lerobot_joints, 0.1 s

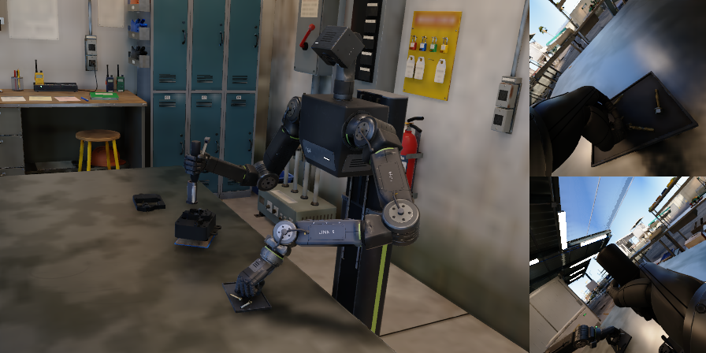R joints 10 23 0 104 112 -60 14, 474 -122 263, -25 97 6, 95 24 18, 0, tips 31 54 87, 16 29 61, 5 27 61, -7 23 58, -18 23 58. L joints 19 57 -45 107 24 -55 53, 486 291 1, 0 0 -100, -100 -5 0, 0, tips 15 -34 89, 16 -45 91, 6 -38 53, -9 -36 47, -18 -35 43. Torso joints 711. Base. Camera 1020 1390 699, -43 -86 -28, -90 43 6
{"right_j1.pos": 9.6, "right_j2.pos": 23.1, "right_j3.pos": -0.3, "right_j4.pos": 103.9, "right_j5.pos": 112.1, "right_j6.pos": -60.3, "right_j7.pos": 14.4, "right_grip.pos": 0, "right_thumb_x.pos": 30.5, "right_thumb_y.pos": 53.7, "right_thumb_z.pos": 86.8, "right_index_x.pos": 16.4, "right_index_y.pos": 28.9, "right_index_z.pos": 61.1, "right_middle_x.pos": 4.6, "right_middle_y.pos": 27.4, "right_middle_z.pos": 60.9, "right_ring_x.pos": -7.3, "right_ring_y.pos": 23.5, "right_ring_z.pos": 58.3, "right_little_x.pos": -17.6, "right_little_y.pos": 22.9, "right_little_z.pos": 57.6, "left_j1.pos": 19.0, "left_j2.pos": 56.9, "left_j3.pos": -45.0, "left_j4.pos": 106.9, "left_j5.pos": 23.8, "left_j6.pos": -55.0, "left_j7.pos": 53.2, "left_grip.pos": 0, "left_thumb_x.pos": 14.8, "left_thumb_y.pos": -33.6, "left_thumb_z.pos": 88.9, "left_index_x.pos": 15.9, "left_index_y.pos": -45.3, "left_index_z.pos": 91.2, "left_middle_x.pos": 5.7, "left_middle_y.pos": -37.7, "left_middle_z.pos": 52.9, "left_ring_x.pos": -8.7, "left_ring_y.pos": -36.3, "left_ring_z.pos": 47.2, "left_little_x.pos": -18.0, "left_little_y.pos": -34.8, "left_little_z.pos": 43.0, "t1.pos": 711.5, "forward.pos": 0.0, "left.pos": 0.0, "turn_left.pos": 0.0}

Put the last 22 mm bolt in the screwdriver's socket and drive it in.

{"right_j1.pos": 9.6, "right_j2.pos": 23.3, "right_j3.pos": -0.4, "right_j4.pos": 104.1, "right_j5.pos": 111.9, "right_j6.pos": -60.2, "right_j7.pos": 14.6, "right_grip.pos": 0, "right_thumb_x.pos": 28.2, "right_thumb_y.pos": 62.9, "right_thumb_z.pos": 80.1, "right_index_x.pos": 17.7, "right_index_y.pos": 38.0, "right_index_z.pos": 42.2, "right_middle_x.pos": 3.7, "right_middle_y.pos": 38.4, "right_middle_z.pos": 46.8, "right_ring_x.pos": -8.4, "right_ring_y.pos": 36.5, "right_ring_z.pos": 42.3, "right_little_x.pos": -18.9, "right_little_y.pos": 34.8, "right_little_z.pos": 37.5, "left_j1.pos": 19.0, "left_j2.pos": 56.8, "left_j3.pos": -45.0, "left_j4.pos": 106.8, "left_j5.pos": 23.7, "left_j6.pos": -54.9, "left_j7.pos": 53.2, "left_grip.pos": 0, "left_thumb_x.pos": 17.4, "left_thumb_y.pos": -47.3, "left_thumb_z.pos": 81.1, "left_index_x.pos": 18.7, "left_index_y.pos": -31.4, "left_index_z.pos": 80.2, "left_middle_x.pos": 5.7, "left_middle_y.pos": -37.8, "left_middle_z.pos": 52.8, "left_ring_x.pos": -9.1, "left_ring_y.pos": -35.8, "left_ring_z.pos": 46.6, "left_little_x.pos": -17.4, "left_little_y.pos": -34.0, "left_little_z.pos": 43.2, "t1.pos": 711.5, "forward.pos": 0.0, "left.pos": 0.0, "turn_left.pos": 0.0}
